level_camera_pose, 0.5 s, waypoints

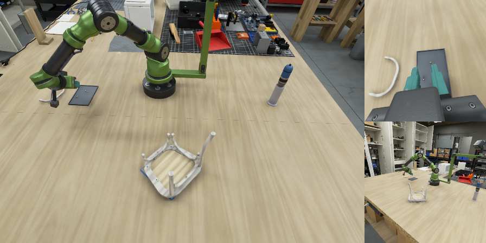R -476 567 736, -4 66 75, 100 0 5, 26. Camera 656, 3 73 68, 100 -3 0
R381642434496566575600500505026

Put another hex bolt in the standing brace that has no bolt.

R377654435500566575600500500026
